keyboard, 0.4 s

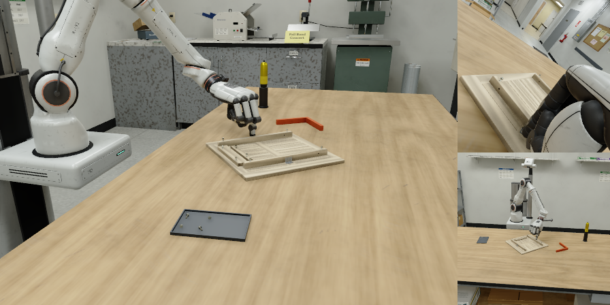R 70 372 1209, 27 94 -21, 74 -34 -58, 0, tips 30 62 114, 25 65 176, 9 62 106, -14 57 94, -31 55 84. Base. Camera 1167, 0 34 94, 100 1 0

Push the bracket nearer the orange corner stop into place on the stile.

> f3
